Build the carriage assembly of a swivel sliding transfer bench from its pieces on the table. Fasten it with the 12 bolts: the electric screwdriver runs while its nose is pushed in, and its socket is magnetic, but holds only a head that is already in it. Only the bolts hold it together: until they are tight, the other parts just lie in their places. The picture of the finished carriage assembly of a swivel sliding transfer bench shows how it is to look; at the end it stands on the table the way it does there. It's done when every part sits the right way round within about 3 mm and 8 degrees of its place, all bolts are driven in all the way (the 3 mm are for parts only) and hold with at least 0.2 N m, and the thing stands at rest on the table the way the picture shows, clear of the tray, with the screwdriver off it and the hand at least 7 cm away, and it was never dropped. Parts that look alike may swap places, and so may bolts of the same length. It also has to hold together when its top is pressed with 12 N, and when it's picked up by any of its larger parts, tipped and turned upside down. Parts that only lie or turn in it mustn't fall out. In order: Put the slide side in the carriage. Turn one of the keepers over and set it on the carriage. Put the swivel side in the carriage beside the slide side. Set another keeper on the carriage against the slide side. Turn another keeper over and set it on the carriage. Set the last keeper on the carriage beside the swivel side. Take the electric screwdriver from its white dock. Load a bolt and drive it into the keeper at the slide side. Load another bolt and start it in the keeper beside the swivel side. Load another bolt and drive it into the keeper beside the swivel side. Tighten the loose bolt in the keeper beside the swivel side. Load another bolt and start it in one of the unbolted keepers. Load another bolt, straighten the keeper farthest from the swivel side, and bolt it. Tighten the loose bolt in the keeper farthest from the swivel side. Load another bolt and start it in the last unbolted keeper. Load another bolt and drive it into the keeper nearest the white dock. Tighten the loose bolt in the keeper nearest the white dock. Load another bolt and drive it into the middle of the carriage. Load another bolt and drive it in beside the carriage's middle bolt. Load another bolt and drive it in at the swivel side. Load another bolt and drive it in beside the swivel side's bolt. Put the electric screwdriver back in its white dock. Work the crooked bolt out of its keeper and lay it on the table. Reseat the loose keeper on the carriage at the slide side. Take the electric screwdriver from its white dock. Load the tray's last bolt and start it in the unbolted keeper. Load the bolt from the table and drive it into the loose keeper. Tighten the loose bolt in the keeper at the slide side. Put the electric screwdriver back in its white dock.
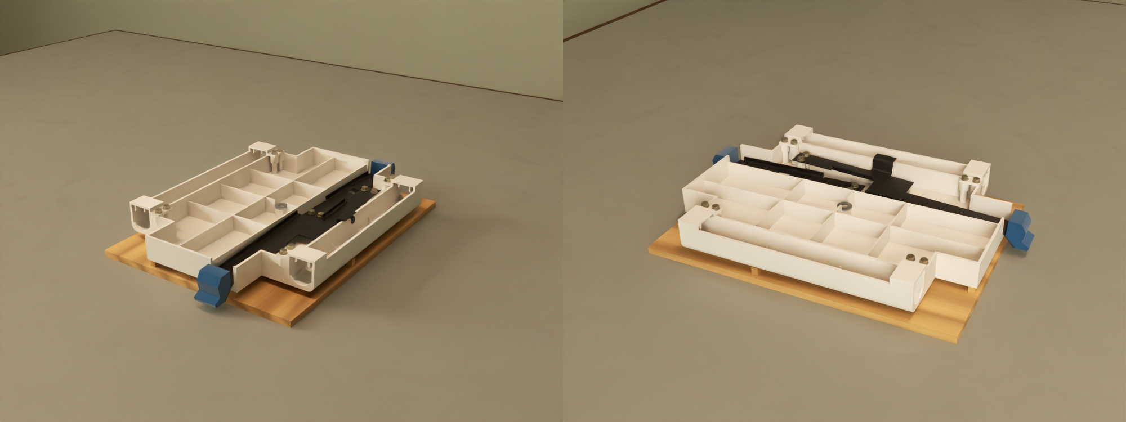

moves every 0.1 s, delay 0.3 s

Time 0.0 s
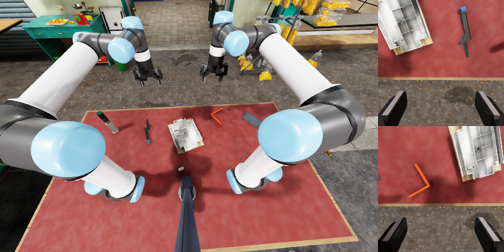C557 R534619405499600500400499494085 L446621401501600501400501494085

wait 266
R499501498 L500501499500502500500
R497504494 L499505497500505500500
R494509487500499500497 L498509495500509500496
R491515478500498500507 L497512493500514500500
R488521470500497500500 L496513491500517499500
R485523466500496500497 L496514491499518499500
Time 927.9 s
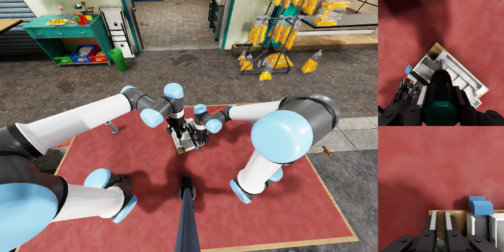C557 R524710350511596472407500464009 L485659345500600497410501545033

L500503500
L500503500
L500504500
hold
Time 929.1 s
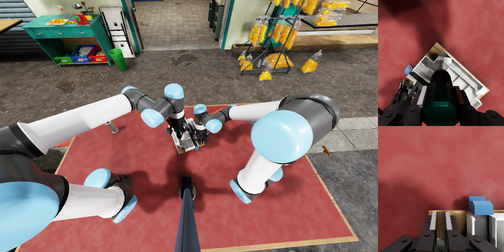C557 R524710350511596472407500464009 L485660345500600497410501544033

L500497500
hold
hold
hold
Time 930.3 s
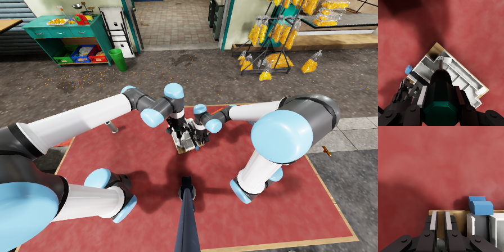C557 R524710350511596472407500464009 L485660345500600497410501545033

hold
hold
hold
hold
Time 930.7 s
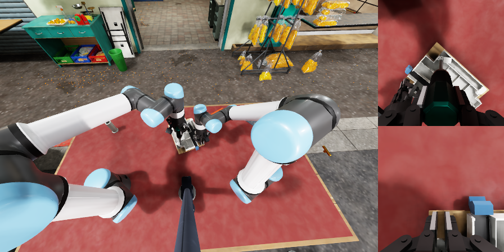C557 R524710350511596472407500464009 L485660345500600497410501545033

hold
hold
hold
hold
hold
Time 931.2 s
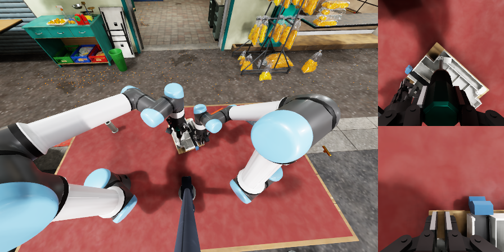C557 R524710350511596472407500464009 L485660345500600497410501545033

hold
hold
hold
hold
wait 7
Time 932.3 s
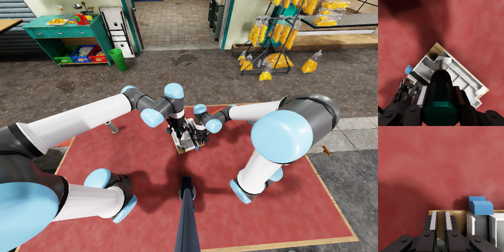C557 R524710350511596472407500464009 L485660345500600497410501545033

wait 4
L500498500
L500493500
L500485500
L500476500
L501475500
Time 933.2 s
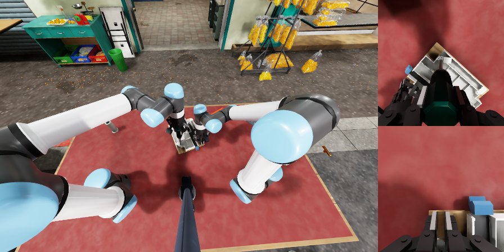C557 R524710350511596472407500464009 L485659345500600497410501545033

R500501500 L501485499
R500498500
R500492500
R500483500
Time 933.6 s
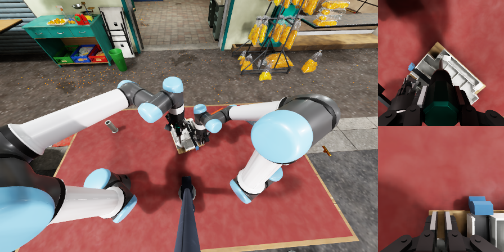C557 R524710350511596472407500464009 L485650345500600497410501544033

R500471501
R503463502500498500500
R511463505500494502500
R520471510499490504500 L501496502
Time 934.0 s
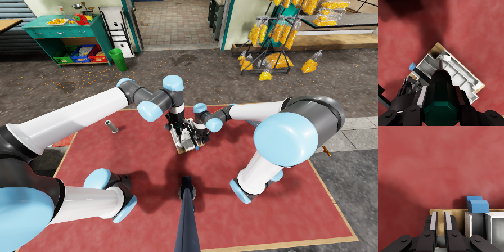C557 R524702350511596473407500464009 L485650345500600497410501544033

R528484513499486505500 L507486505
R533495515499483506500 L515480509
R534501516500483507500 L526484517
R535502517500483507500 L534491524
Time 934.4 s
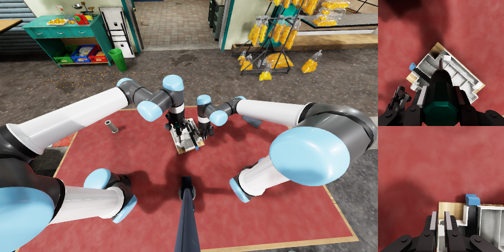C557 R532690354509596474413495451009 L486648346500600497410501544033

R535503516500483506500 L538495527
R535503516500483506500 L539495528
R534503516500482506500 L538495528
R534503516501482507500 L538495527
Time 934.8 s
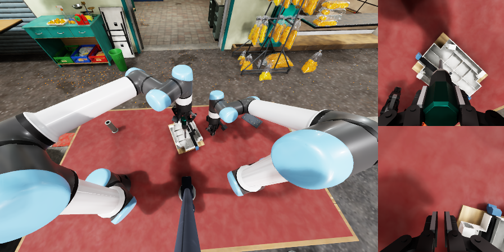C557 R545690360504597476427487433009 L498643354499600497410501544033

R534503516501483507500 L538496527
R534503517501483506500 L539497527
R534503516501483506500 L539496528
R533503515501483506500 L537494527
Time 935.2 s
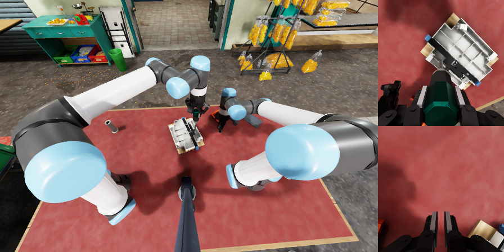C557 R560692367500597478449480416009 L515641365499600497410501545033

R534503516502482506500 L535494524
R535503517502482506500 L530495520
R534503517502483506500 L521497514
R534503517502483506500 L512498509
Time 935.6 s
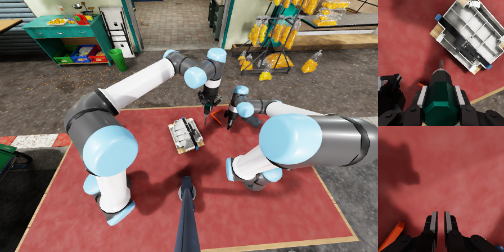C557 R575693374495598479475478406009 L532639377499600497410501544033

R533503516502483505500 L505499504
R532503514503483505500
R533503514503483506500
R533502515503483506500
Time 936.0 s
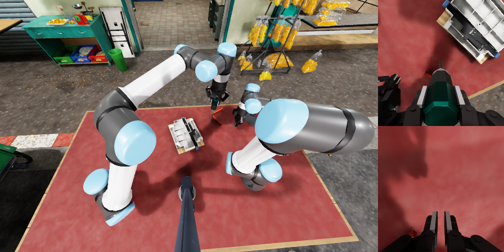C557 R590694382491598480503480402009 L540638382500600497410501545033

R533503516503483506500
R534502517503483506500
R533502516503483505500
R534503516503483506500
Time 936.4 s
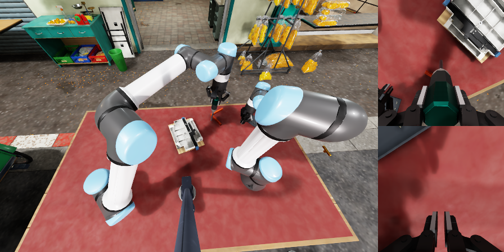C557 R607696389486597482533488406009 L540638383500600497410501545033

R534505515503483506500
R531509513503484505500
R522518509502489504500
R513524506501494502500
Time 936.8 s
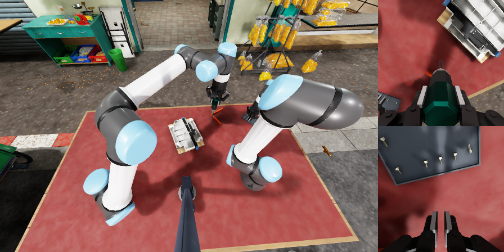C557 R620697395482597482554495416009 L540638383500600497410501545033

R505522502
R501515500
R499507500
hold
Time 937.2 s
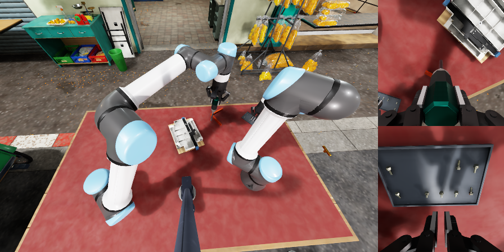C557 R629705399479596482566500425009 L540638382500600497410501545033

hold
R500500500
hold
hold
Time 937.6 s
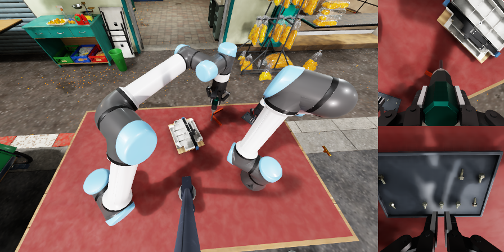C557 R629707399480596482566500425009 L540638383500600497410501544033

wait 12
R500502499500499501500
R500504499
R500506499
R500506500
R500505500
R500503500501500500500
